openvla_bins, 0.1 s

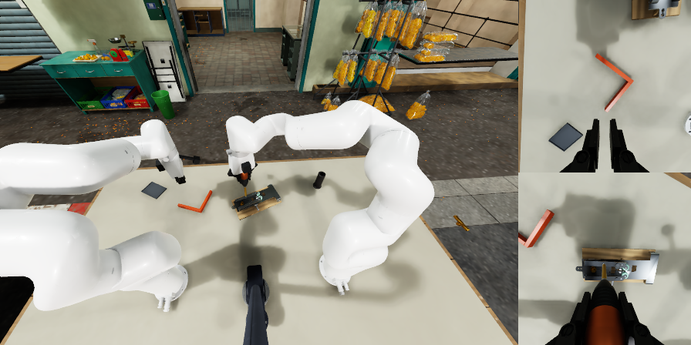R -68 17 767, 2 66 75, 89 -35 29, 35. L -354 25 779, 0 65 76, 35 71 -61, 13. Camera 805, 0 -65 -76

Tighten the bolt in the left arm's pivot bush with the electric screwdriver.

128 129 128 128 128 128 57 128 128 128 128 128 128 38
